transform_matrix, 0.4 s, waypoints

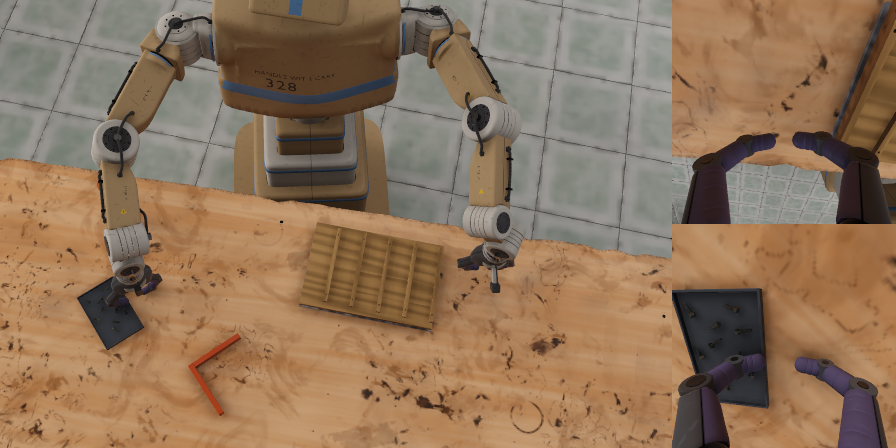R 526 -423 4, 7 -12 -99, -47 87 -13, 31, tips 0 -28 133, 0 19 131. L 510 381 63, -7 1 -100, -3 -100 0, 17, tips 0 17 130, 0 -16 130. Base. Camera 1046 -23 1742, -37 4 -93, 5 100 2
right matrix: -0.878 -0.475 0.068 0.526 -0.479 0.870 -0.116 -0.423 -0.005 -0.134 -0.991 0.004; gripper: 0.031; thumb: 0.000 -0.028 0.133; index: 0.000 0.019 0.131
left matrix: 0.997 -0.028 -0.070 0.510 -0.027 -1.000 0.006 0.381 -0.070 -0.004 -0.998 0.063; gripper: 0.017; thumb: 0.000 0.017 0.130; index: 0.000 -0.016 0.130
base: 0.000 0.000 0.000

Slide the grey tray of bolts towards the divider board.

right matrix: -0.898 -0.437 0.056 0.507 -0.440 0.892 -0.106 -0.376 -0.004 -0.120 -0.993 0.003; gripper: 0.016; thumb: 0.000 -0.013 0.128; index: 0.000 0.018 0.131
left matrix: 0.997 -0.028 -0.069 0.510 -0.028 -1.000 0.005 0.381 -0.069 -0.003 -0.998 0.063
